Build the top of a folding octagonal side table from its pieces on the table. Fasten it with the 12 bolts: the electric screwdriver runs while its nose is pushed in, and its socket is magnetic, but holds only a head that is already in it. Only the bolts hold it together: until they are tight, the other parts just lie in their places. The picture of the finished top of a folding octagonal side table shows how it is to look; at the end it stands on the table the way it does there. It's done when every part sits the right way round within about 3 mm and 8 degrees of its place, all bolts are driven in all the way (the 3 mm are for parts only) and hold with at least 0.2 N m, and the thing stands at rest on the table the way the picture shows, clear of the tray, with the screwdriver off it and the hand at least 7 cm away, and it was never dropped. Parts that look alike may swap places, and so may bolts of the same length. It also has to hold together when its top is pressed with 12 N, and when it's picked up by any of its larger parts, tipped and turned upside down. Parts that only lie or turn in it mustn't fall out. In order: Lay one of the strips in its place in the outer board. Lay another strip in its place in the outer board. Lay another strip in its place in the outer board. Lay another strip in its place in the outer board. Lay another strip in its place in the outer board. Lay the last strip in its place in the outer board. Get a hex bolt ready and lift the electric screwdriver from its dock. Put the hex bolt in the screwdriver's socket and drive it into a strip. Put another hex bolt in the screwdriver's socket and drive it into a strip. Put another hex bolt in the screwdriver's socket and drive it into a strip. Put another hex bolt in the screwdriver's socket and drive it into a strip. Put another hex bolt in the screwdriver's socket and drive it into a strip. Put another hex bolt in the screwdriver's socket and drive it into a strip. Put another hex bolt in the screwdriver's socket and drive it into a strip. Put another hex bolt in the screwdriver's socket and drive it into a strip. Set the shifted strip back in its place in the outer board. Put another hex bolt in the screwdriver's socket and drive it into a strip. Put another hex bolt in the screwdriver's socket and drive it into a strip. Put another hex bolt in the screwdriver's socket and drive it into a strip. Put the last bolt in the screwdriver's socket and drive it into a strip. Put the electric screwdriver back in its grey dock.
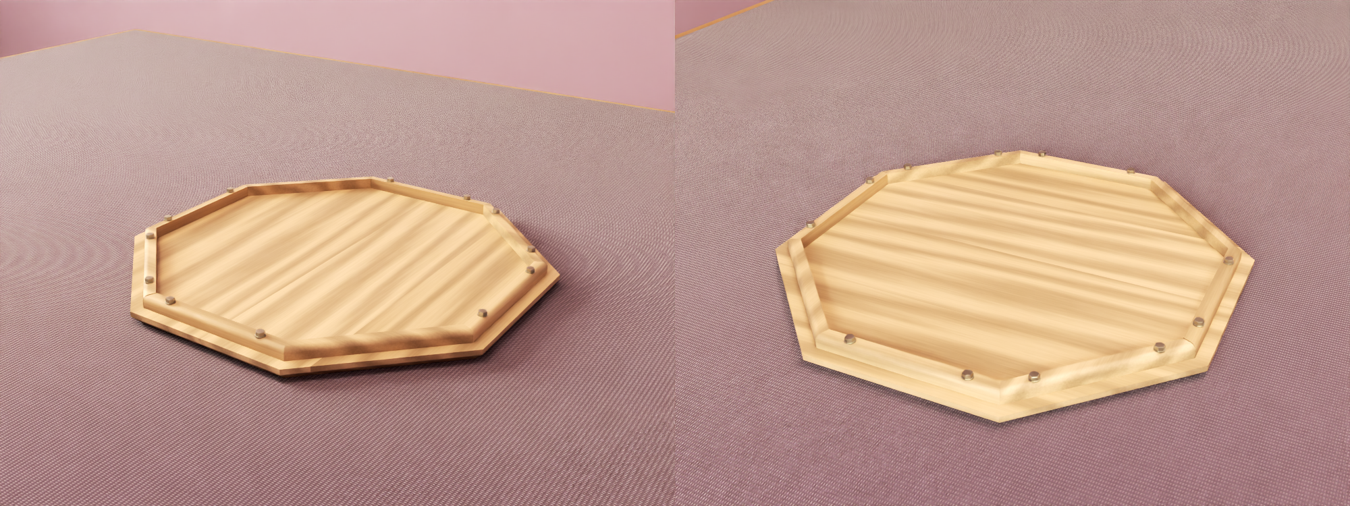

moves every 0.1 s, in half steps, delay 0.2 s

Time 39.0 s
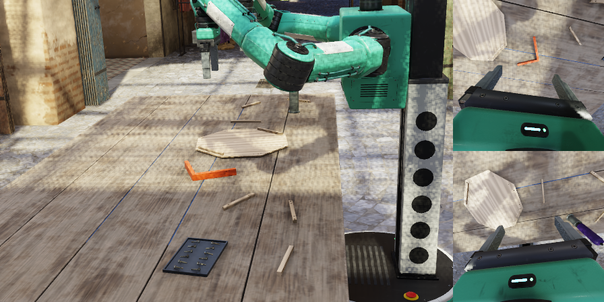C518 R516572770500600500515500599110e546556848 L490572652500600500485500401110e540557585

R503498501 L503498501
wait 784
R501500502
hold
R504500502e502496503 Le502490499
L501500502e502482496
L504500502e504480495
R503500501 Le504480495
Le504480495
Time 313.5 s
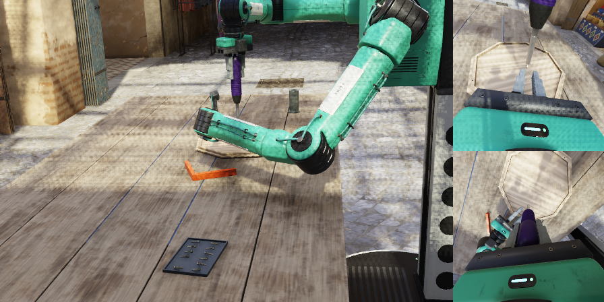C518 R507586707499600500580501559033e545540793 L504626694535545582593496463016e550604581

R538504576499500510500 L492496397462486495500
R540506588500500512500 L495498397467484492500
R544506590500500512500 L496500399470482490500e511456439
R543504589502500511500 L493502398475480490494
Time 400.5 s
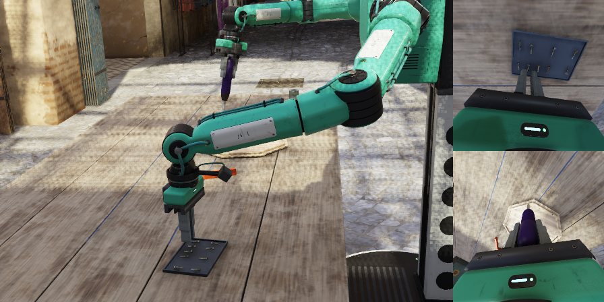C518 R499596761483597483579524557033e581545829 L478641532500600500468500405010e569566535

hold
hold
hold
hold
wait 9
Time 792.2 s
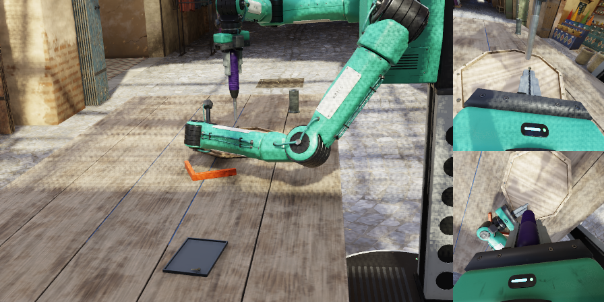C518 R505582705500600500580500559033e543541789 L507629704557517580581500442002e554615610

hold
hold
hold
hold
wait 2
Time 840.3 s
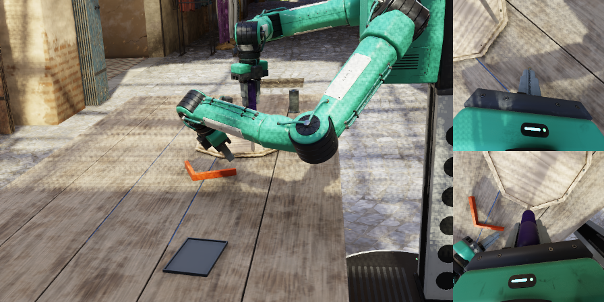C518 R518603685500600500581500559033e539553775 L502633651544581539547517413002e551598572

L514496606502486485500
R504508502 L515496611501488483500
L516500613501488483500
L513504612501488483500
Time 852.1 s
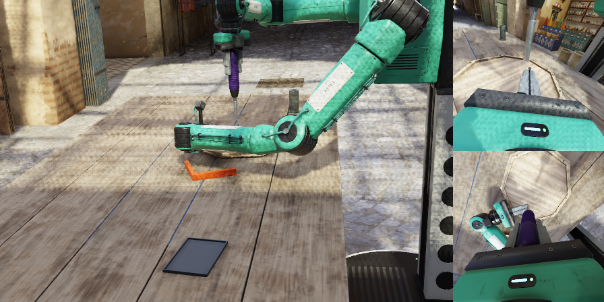C518 R505582706501600500581499559033e543541789 L507628704573512567567500426002e547610620

R510506489
R507506493
R505506497
R503506498
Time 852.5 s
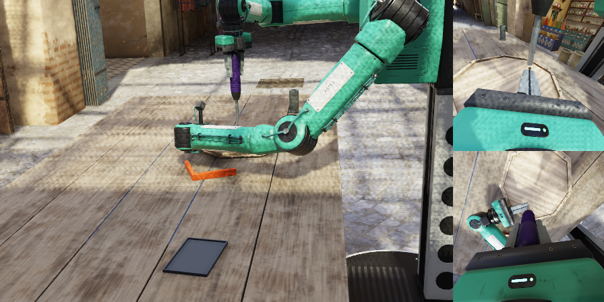C518 R506584704501600500581499559033e543542788 L507628704573512567567500426002e547610620

R502506499
R502508499
R503512498
R503512498
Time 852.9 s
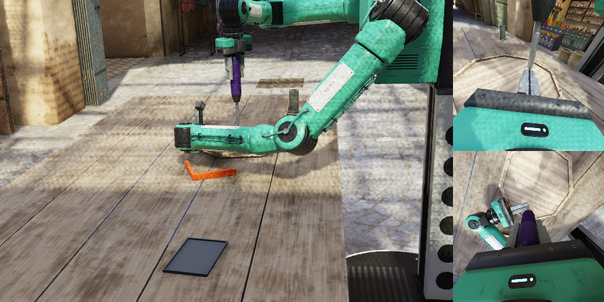C518 R506586704501600500581499559033e543543788 L507629704573512567567500426002e547610620

R504510500
R504506500
R503498501500500500500
R504492500
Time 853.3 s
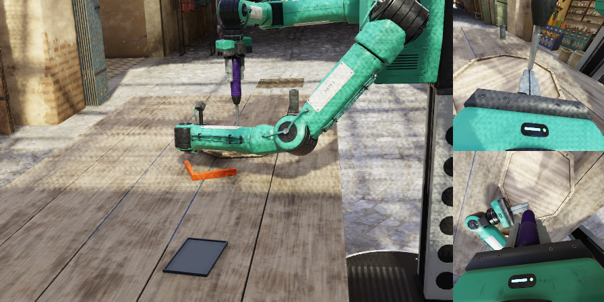C518 R506587704500600500581500559033e543544788 L507629704573513567567500426000e547610620

R504494500
hold
hold
hold
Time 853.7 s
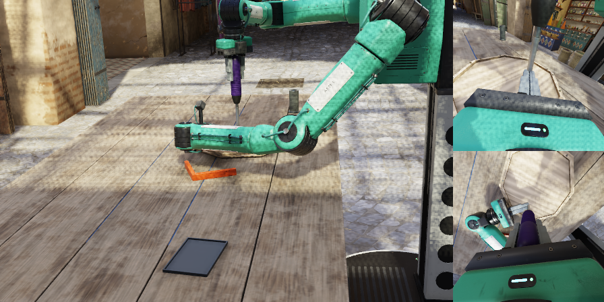C518 R507587704500600500581500559033e543544788 L507628704573512567567500426001e547610620

hold
hold
hold
hold
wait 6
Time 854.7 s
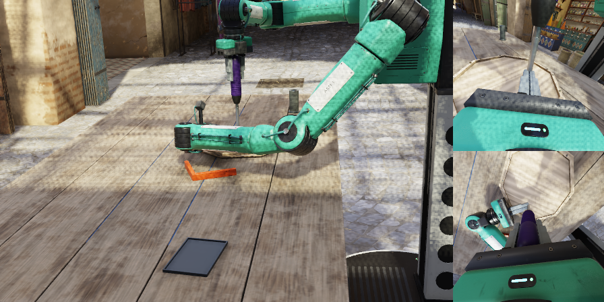C518 R507587704500600500581500559033e543544789 L507628704573512567567500426001e547610620

hold
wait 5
L502498499500500500515
hold
hold
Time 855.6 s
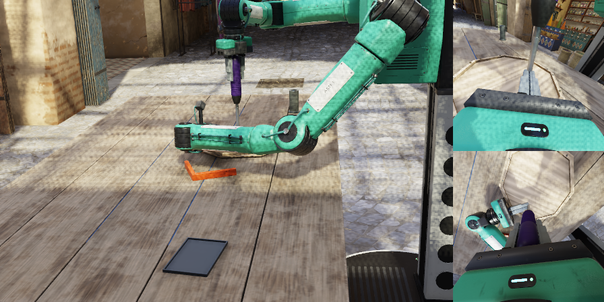C518 R507587704500600500581500559033e543544789 L507628704573512567567500426002e547610620

hold
hold
L498496497
L492496491
L482494478497498502500
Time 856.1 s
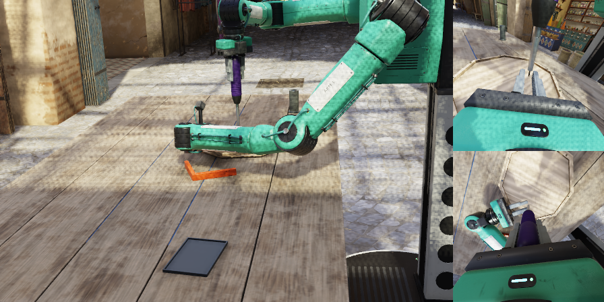C518 R507587704500600500581500559033e543544788 L507628704573512567567500426016e546610620

L475492464492496505500
R503496493501500502500 L470494448482490513500
R502498485501500506500 L472500435470484521500
R506504468501500513500 L475504433465476524500
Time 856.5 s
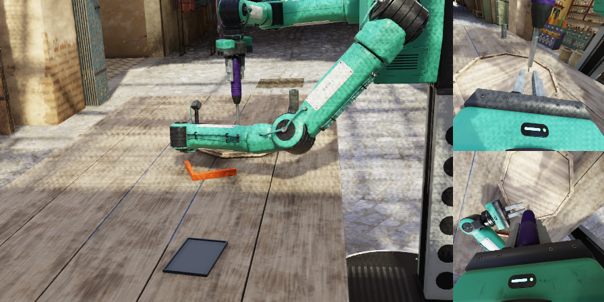C518 R507587704500600500581500559033e543544788 L502627698571517568569499428016e545608614

R509508454500500519500 L480508437465472527500
R510516444499500522500 L487510445468470525500
R509524438500500523500 L489510452473472521500
R508528448500500519500 L493510462480478517500
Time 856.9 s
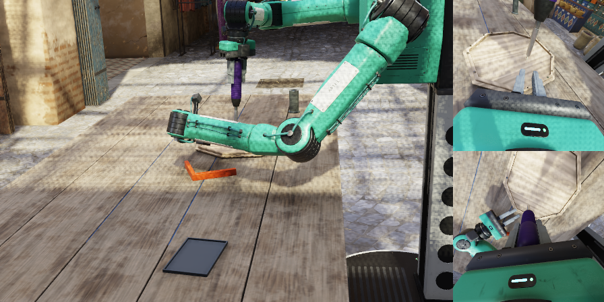C518 R508589696489599500580508559033e540545783 L497629684552547571582496443016e549608595

R506526464500500514500 L495506473485482514494
R506520482 L498504482490486511500
R508512495499500503500 L500500488494490506500
R507506500 L501500494497496502500e500494488
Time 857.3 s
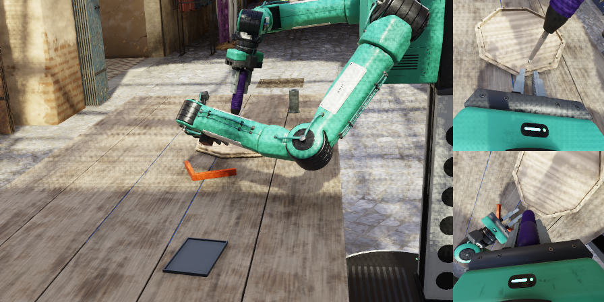C518 R508596686477597501578518559033e538547777 L495631677534562570590499457010e553608585

L502498499
hold
hold
hold
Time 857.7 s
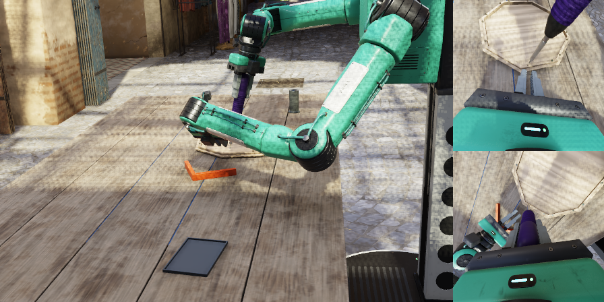C518 R509597686476597500578519559033e538548777 L495631675531564570592500460010e553607584

hold
hold
hold
hold
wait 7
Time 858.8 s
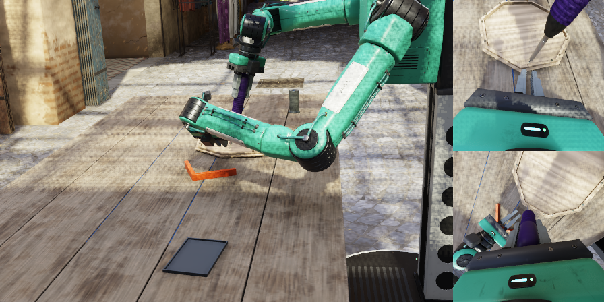C518 R509597686476597500578519559033e538548777 L495631675531564570592500460010e553607584

hold
hold
hold
hold
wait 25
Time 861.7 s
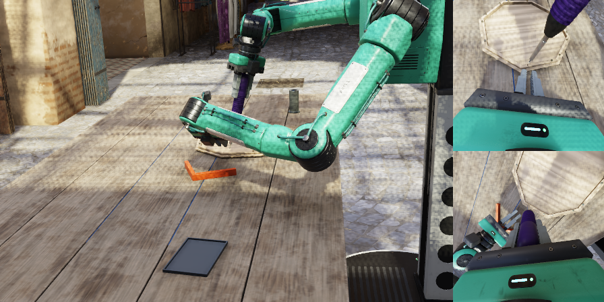C518 R509597686476597500578519559033e538548777 L495631675531564570592500460010e553607584

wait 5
R498498501
R494502499
R496506498
R500506500
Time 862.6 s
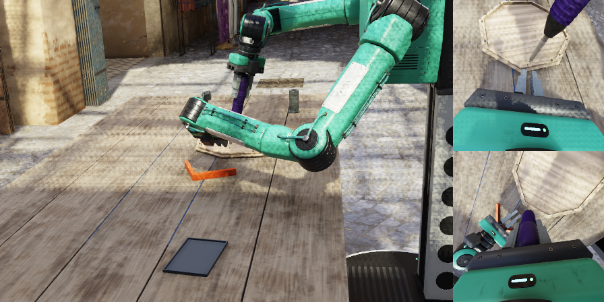C518 R508598686476597500578519559033e538548776 L495631675531564570592500460010e553607584

R503504501
R503502501
hold
R506498501
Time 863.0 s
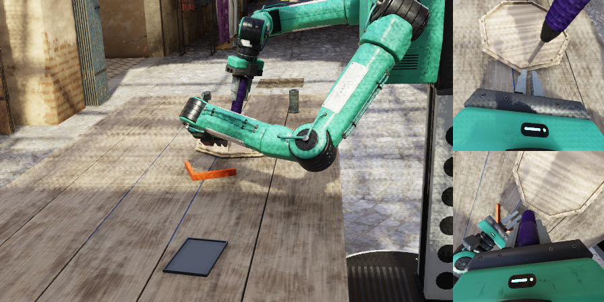C518 R508600685476597500578519559033e538549776 L495631675531564570592500460010e553607584

R507498503
R507500503
R507500503
hold
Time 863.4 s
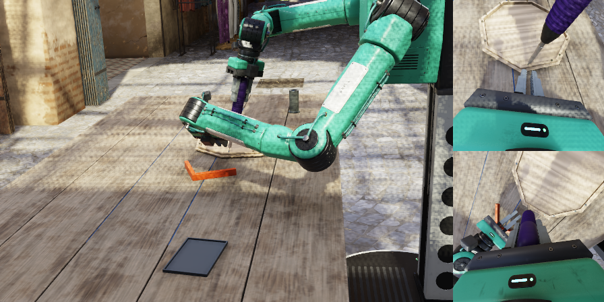C518 R508600685476597500578519559033e538550776 L495631675531564570592500460010e553607584

R496496500501500494500
R488494500500500488500
R481494500500500486500
R478496502499500484500
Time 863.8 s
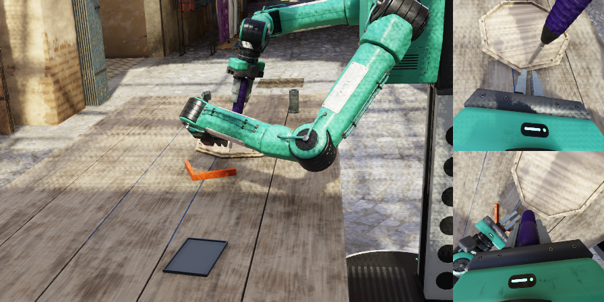C518 R508601685477597501579518559033e538550776 L495631675531564570592500460010e553607584

R485496502500500488500
hold
hold
hold
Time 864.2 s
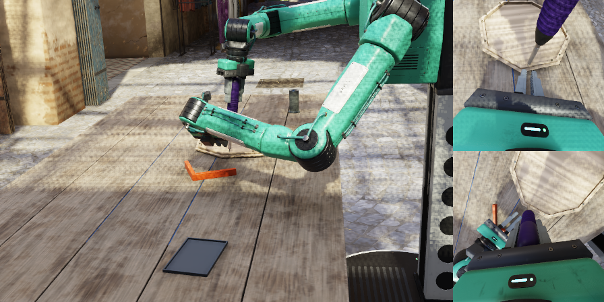C518 R503600685488599500580509559033e538550774 L495631675531564570592500460010e553607584

hold
hold
hold
hold
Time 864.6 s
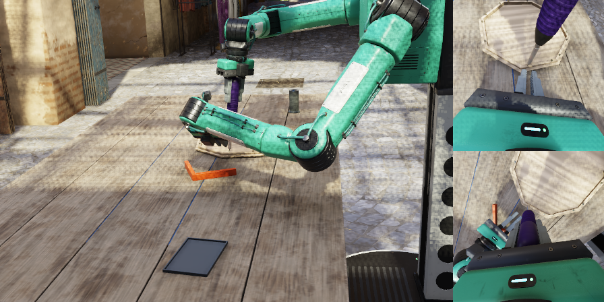C518 R504600685488599500580510559033e538550774 L495631675531564570592500460010e553607584

hold
hold
hold
hold
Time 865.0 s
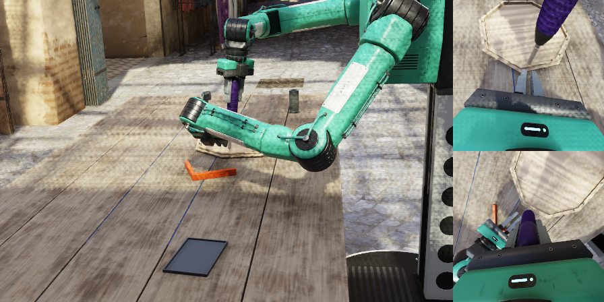C518 R504600685488599500580510559033e538550774 L495631675531564570592500460010e553607584

hold
hold
hold
hold
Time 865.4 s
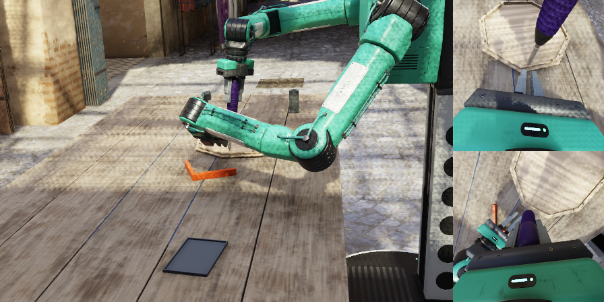C518 R504600685488599500580510559033e538550774 L495631675531564570592500460010e553607584

hold
hold
hold
hold
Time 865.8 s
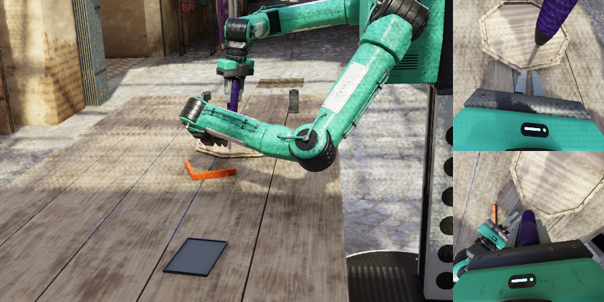C518 R504600685488599500580510559033e538550774 L495631675531564570592500460010e553607584

hold
hold
hold
hold
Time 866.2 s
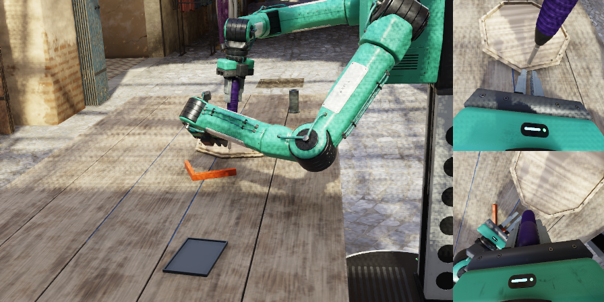C518 R504600685488599500580510559033e538550774 L495631675531564570592500460010e553607584

hold
hold
hold
hold
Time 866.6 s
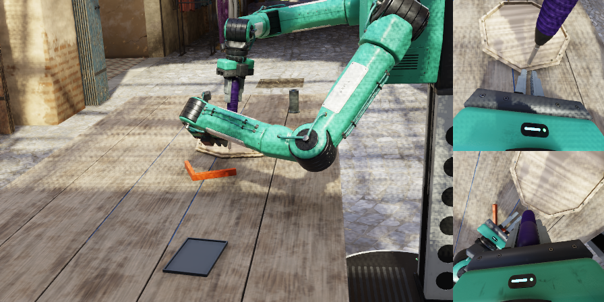C518 R504600685488599500580510559033e538550774 L495631675531564570592500460010e553607584

hold
hold
hold
hold
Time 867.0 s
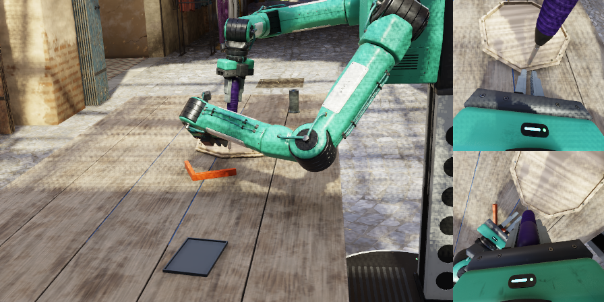C518 R504600685488599500580510559033e538550774 L495631675531564570592500460010e553607584

hold
hold
hold
hold
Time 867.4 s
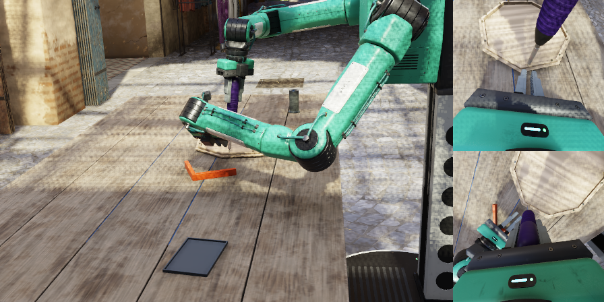C518 R504600685488599500580510559033e538550774 L495631675531564570592500460010e553607584

hold
hold
hold
hold
hold
